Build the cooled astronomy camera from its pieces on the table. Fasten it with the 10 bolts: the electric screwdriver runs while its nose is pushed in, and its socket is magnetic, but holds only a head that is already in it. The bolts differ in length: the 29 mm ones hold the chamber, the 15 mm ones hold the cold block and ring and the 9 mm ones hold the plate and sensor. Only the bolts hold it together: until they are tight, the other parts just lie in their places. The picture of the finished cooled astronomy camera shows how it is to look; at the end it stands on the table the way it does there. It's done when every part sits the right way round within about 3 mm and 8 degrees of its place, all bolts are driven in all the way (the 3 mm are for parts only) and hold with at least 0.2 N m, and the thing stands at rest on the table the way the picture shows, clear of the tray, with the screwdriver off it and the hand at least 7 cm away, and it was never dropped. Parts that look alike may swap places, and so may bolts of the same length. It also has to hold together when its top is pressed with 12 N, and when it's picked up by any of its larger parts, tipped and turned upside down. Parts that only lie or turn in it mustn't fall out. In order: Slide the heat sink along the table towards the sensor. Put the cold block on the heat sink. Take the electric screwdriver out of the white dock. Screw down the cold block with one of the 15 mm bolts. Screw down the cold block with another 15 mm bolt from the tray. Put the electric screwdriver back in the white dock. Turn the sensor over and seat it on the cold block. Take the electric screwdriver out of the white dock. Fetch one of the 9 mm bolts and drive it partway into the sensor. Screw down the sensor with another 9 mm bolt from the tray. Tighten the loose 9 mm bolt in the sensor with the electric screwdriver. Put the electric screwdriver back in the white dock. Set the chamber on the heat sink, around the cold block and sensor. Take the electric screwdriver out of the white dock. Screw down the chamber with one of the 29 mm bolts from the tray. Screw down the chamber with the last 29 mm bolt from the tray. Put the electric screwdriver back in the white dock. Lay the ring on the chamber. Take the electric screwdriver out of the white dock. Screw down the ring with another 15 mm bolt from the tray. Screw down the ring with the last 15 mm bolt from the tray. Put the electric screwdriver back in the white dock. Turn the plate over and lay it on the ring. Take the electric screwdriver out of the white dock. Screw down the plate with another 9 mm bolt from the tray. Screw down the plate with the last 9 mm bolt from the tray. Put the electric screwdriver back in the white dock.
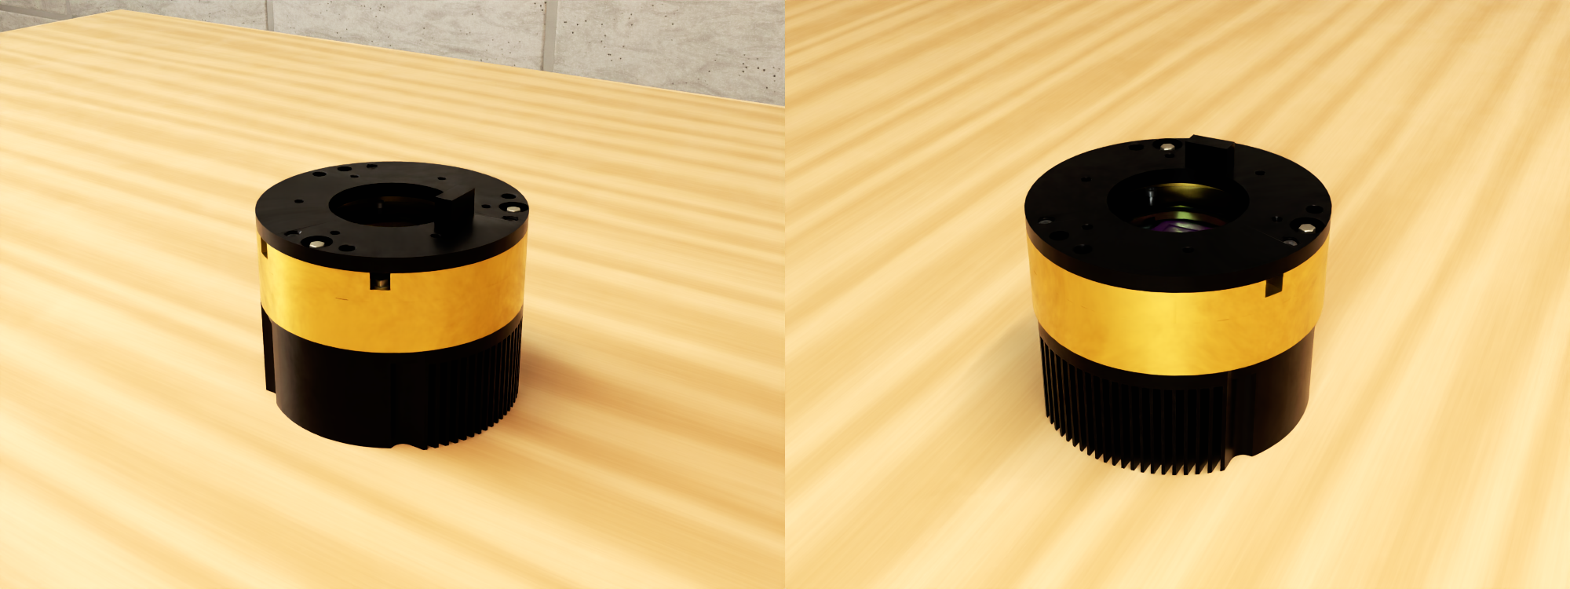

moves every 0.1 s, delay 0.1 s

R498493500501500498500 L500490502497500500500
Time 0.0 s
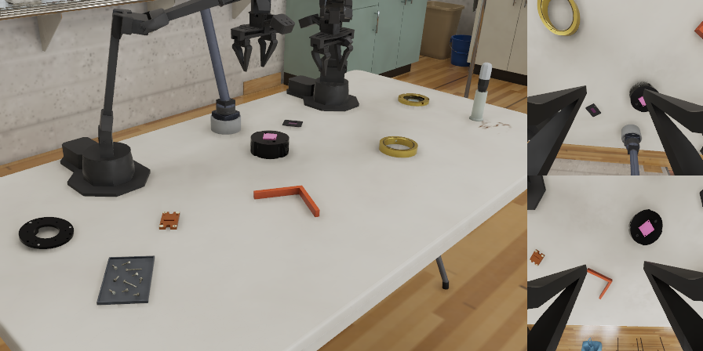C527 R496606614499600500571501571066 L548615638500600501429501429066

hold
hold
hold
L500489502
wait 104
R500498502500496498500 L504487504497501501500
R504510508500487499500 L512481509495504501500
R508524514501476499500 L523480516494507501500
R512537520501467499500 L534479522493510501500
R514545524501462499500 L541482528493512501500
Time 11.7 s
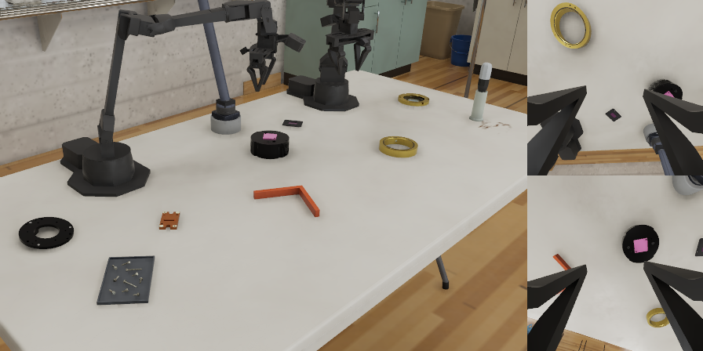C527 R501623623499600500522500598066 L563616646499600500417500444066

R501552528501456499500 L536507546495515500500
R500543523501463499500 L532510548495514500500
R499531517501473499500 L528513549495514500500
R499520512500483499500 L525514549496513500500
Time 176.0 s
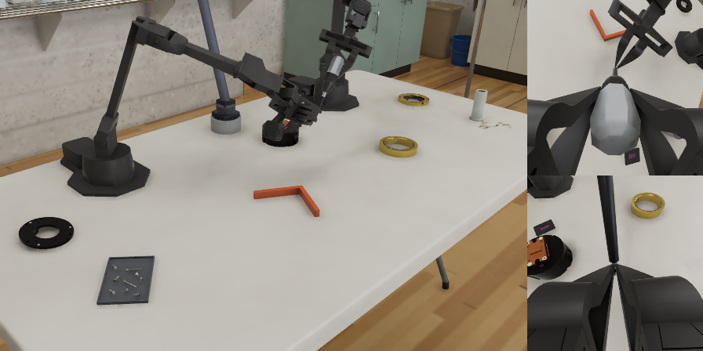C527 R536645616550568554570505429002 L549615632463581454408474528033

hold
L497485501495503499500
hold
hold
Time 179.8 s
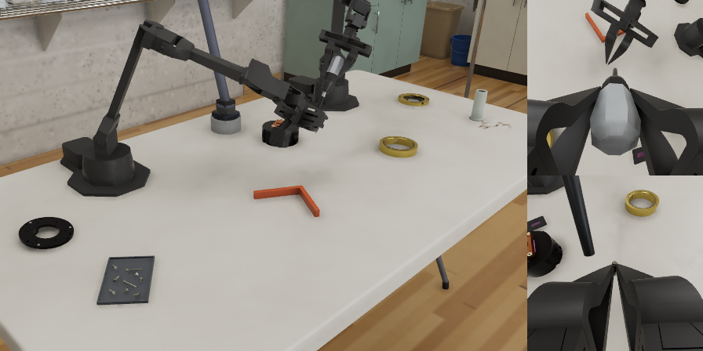C527 R540647611550568554571504429002 L548615632463581454409479536033

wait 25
R503492499
hold
hold
hold
hold
hold
hold
hold
hold
hold
hold
hold
R502490500
R498482505500501497500
R494475510500501496500
R489474514
R488470515
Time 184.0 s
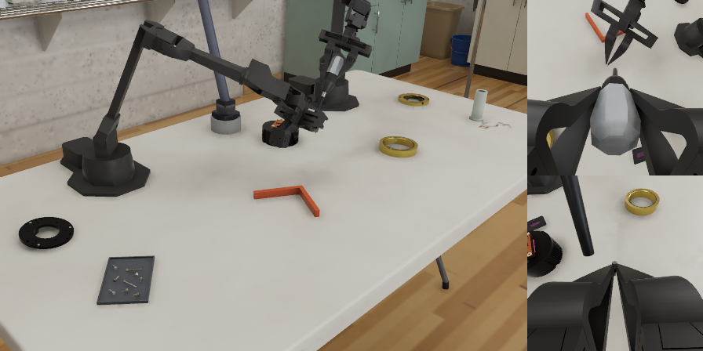C527 R539648612550568553570505429002 L548615632463581454409479536033

R489472512
R493475509
R496476505500500495500
hold
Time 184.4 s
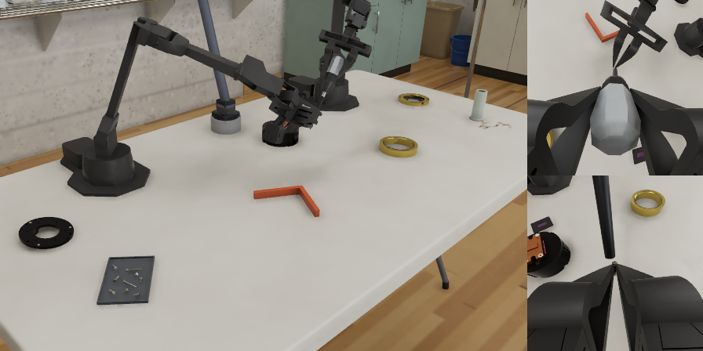C527 R536646615550568553570504429002 L548615632463581454409479536033

hold
hold
hold
R500478502
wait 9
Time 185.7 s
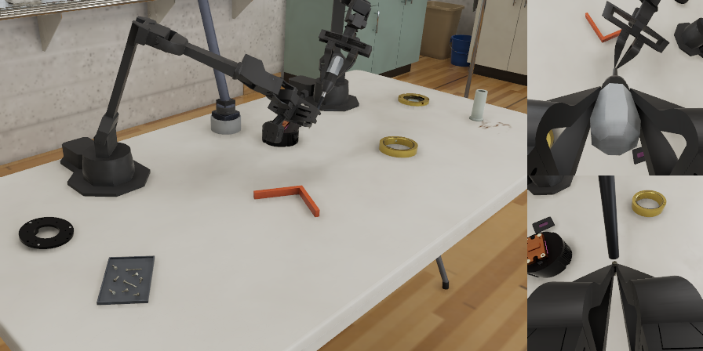C527 R535646616550568553570504429002 L548615632463581454409479536033

hold
hold
hold
hold
hold
hold
hold
hold
hold
hold
hold
hold
R502480502
R504481503
R505482503
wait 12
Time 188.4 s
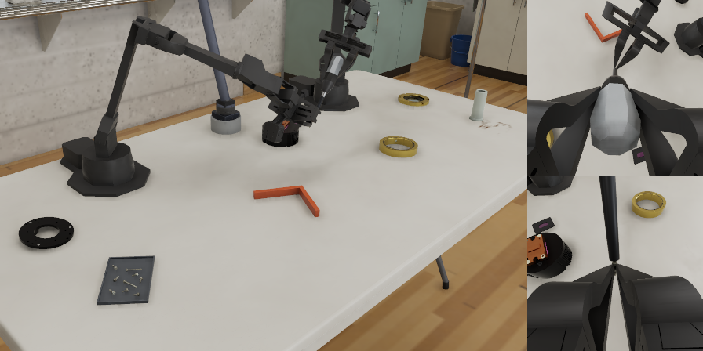C527 R536646616550568553570504429002 L548615632463581454409479536033

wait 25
R503481503
R503475505
R503471506
hold
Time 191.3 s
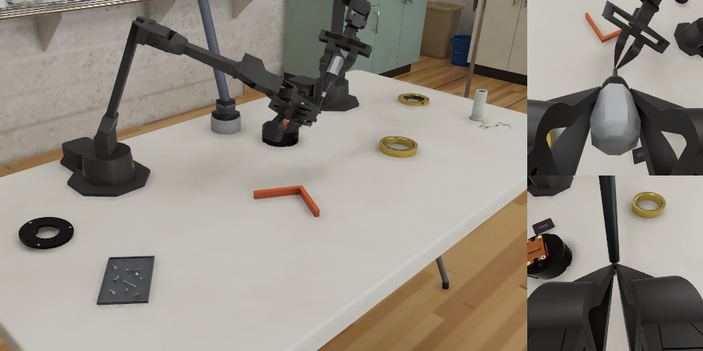C527 R536645617550568553570504429002 L548615632463581454409479536033

R502472504 L499486500494505498500
L499486500489516491500
L499486500484526485500
L499485500481532482500
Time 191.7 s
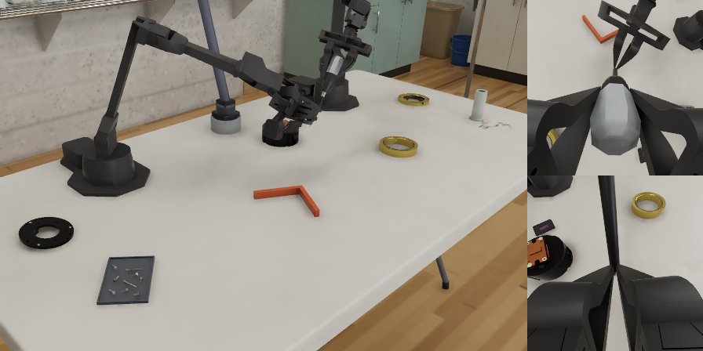C527 R536645617550569553570504428002 L548615632463581454412485545033

L499485501480534480500
L498485500480535480500
L498485501479535480500
L498485501479535480500
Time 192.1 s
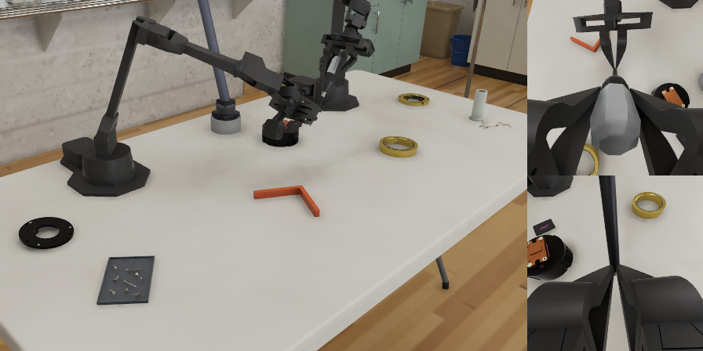C527 R536645617550569553570504429002 L548615632463581454436514575033

L498485501479535480500
L499485501480535480500
L499485501482530483500
L499485501487519490500
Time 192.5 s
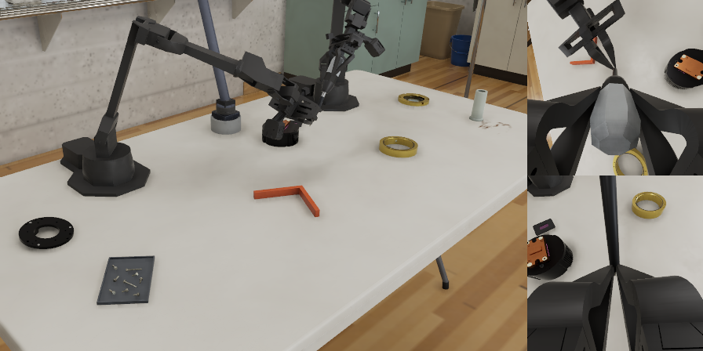C527 R536645617550569553570504429002 L548615632463581454476540589033

hold
L499485501495503499500
hold
hold
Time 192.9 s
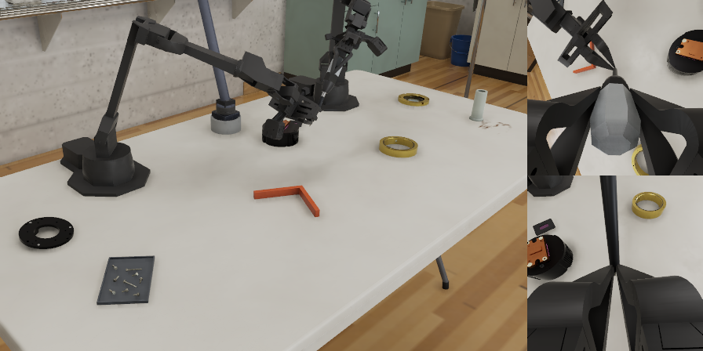C527 R536645617550569553570504429002 L548615632463580454490546588033

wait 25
R503474504
R503473504 L498486501496500501500
L499486501498496503500
L499486501500492506500
L499486501500491506500
R503474504501500494514
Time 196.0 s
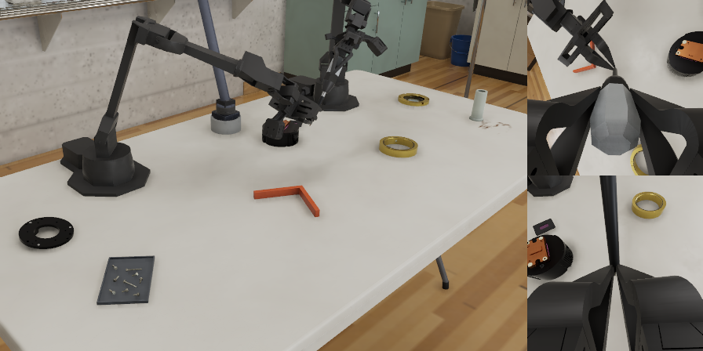C527 R536644617550569553570504429002 L548614632463580454486545588033

R502475503
R502476503
R502477501 L497486502
hold
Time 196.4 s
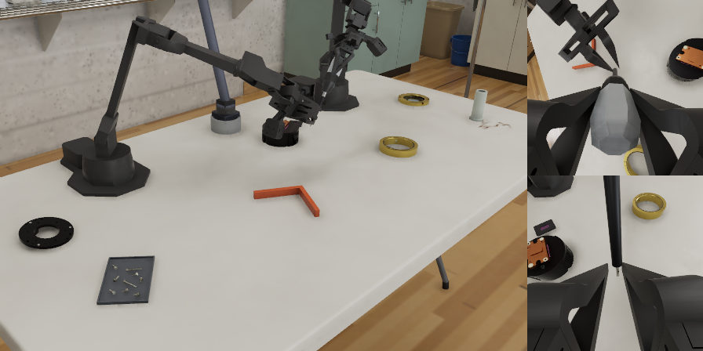C527 R536644617550569553570504429016 L549614632463580453481542588033

L497486502
hold
hold
hold
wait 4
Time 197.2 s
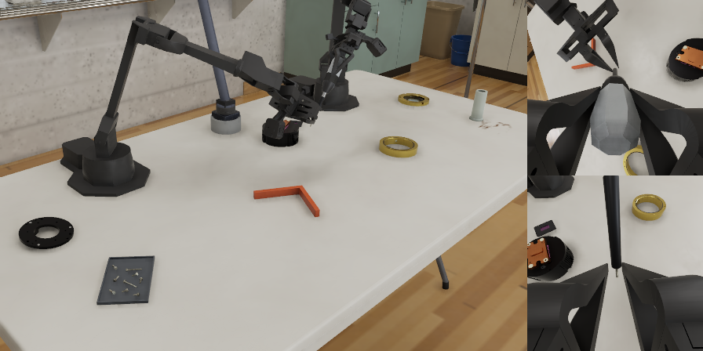C527 R536644617550568553570504429016 L549615632463580454481542589033

hold
hold
hold
hold
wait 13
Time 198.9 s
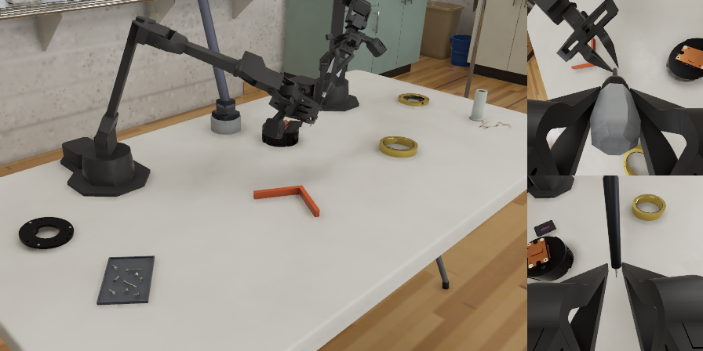C527 R536644617550568553570504429016 L549615632463580454481542589033

hold
hold
hold
hold
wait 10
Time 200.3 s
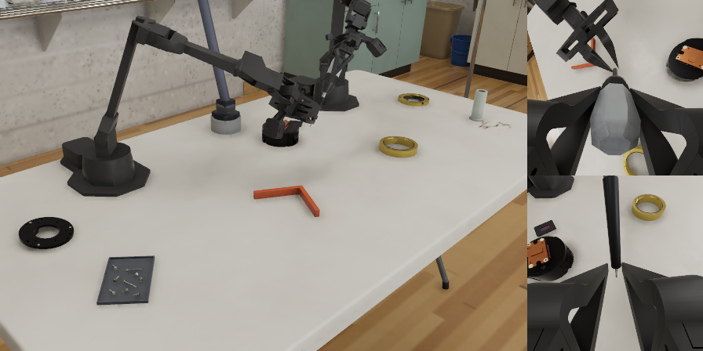C527 R536644617550568553570504429016 L549615632463580454481542589033

hold
hold
hold
hold
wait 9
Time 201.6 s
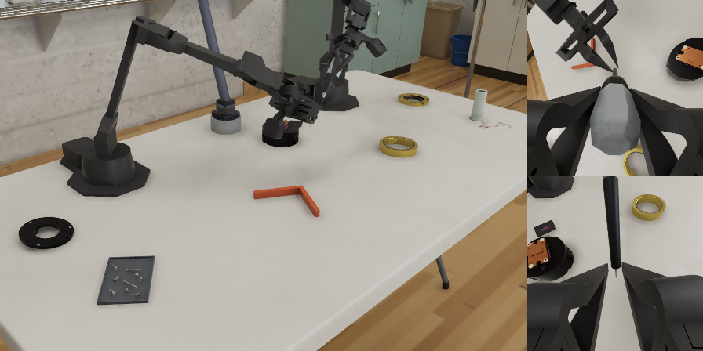C527 R536644617550568553570504429016 L549615632463580454481542589033

hold
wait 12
R499476498 L498481503
R495472494 L498477505494500501500
R491467485500501497514 L497474507493501500500
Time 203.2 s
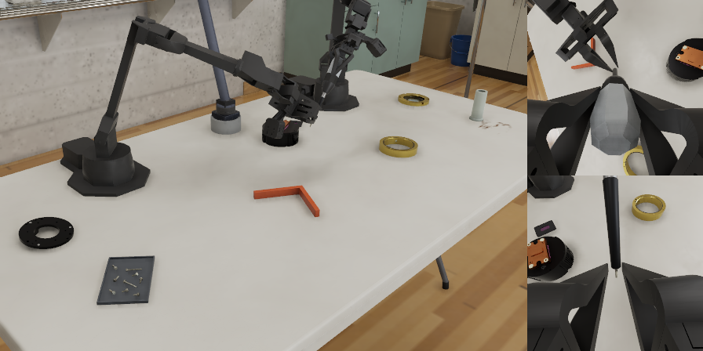C527 R536644617550568553570504429016 L548615632463581454480542589033

R488464475500503498500 L495472508493502499500
R490470462499506500500 L489470510493505498500
R496483450499509502500 L481472515496509496500
R499492441498511504500 L470475522498513493500
